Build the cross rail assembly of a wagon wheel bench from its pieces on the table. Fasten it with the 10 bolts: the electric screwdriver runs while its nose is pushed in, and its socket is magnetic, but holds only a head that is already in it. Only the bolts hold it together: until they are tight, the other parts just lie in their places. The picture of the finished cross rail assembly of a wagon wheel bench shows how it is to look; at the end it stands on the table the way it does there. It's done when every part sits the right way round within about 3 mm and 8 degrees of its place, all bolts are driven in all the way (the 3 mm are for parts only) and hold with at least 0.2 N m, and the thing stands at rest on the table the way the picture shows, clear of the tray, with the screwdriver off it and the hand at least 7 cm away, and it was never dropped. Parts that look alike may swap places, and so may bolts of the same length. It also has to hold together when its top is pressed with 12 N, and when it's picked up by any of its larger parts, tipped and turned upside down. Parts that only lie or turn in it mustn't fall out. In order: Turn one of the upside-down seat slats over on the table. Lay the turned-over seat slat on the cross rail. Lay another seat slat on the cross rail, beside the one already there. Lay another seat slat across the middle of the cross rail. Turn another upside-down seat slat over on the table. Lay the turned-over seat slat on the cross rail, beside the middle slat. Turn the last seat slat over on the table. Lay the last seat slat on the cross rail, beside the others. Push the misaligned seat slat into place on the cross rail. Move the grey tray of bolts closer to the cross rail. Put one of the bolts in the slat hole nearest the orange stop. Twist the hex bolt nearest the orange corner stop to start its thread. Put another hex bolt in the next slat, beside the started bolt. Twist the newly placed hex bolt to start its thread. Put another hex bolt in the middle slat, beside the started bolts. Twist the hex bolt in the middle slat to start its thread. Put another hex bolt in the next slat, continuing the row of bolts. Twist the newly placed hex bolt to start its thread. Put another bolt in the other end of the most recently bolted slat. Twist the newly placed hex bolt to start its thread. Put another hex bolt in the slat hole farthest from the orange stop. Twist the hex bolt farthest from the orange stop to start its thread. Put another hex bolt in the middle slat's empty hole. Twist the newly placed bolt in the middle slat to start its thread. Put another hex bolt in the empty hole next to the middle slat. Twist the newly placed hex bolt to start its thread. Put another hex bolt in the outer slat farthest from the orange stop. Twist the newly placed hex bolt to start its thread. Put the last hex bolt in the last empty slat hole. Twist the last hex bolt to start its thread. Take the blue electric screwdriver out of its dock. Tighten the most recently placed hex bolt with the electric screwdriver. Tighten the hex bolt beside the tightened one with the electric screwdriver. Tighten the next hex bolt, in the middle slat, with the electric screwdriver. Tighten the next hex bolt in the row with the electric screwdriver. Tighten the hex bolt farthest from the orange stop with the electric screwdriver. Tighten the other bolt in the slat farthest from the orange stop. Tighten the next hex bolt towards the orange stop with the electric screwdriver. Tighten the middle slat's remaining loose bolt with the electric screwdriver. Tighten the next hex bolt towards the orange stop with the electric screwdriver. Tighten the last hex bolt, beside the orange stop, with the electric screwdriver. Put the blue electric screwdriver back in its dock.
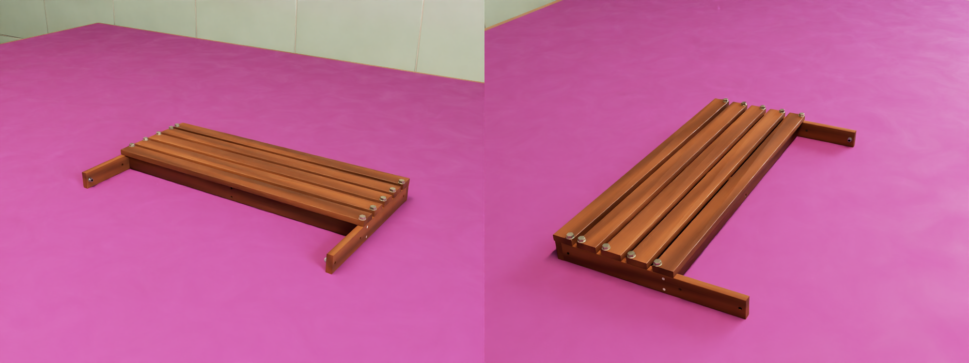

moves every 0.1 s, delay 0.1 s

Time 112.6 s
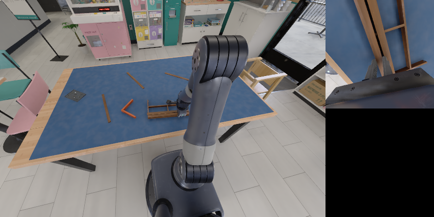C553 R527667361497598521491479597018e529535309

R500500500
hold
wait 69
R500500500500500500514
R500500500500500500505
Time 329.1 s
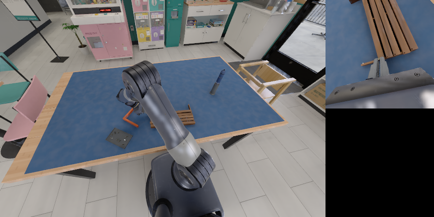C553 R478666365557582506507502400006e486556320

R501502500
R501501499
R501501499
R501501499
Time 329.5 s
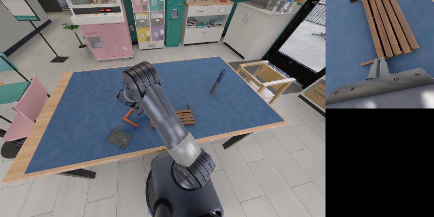C553 R478666363557582506507502400006e485556318

R501502499
R501502499500500500500
hold
hold
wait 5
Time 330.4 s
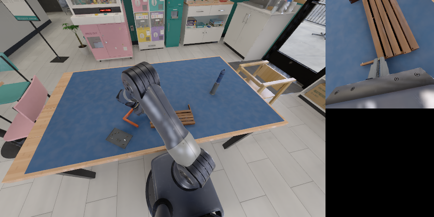C553 R478666363557582506507502400006e485556318

hold
R501502499500500501505
hold
R501500500
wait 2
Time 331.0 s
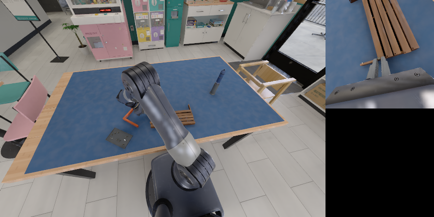C553 R477666363557582506508502400011e485556318

R502497500500500501500
R502493499500500503500
R502493499499500507500
R502496500499500512500
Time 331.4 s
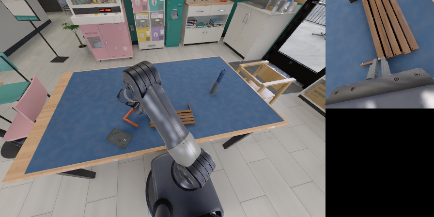C553 R478665365554584505508502400011e488554320

R503497501499500516500
R503497500498500518500
R503497500498500520500
R502496500498500520500
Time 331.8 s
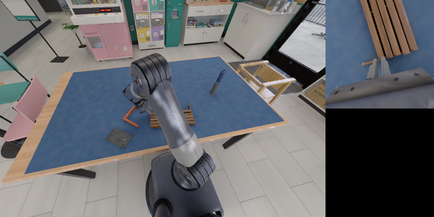C553 R479665365532595503507500400011e498547318

R502496500498500520500
R502496500499500519500
R502497500499493514500
R501498500499481507500
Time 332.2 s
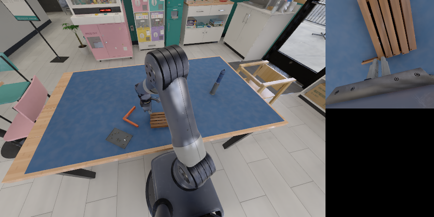C553 R479662363504600500509500400011e507541314

R500499500499467502500
R501500499500455500500
R501500499500449500500
R501500499500447500500
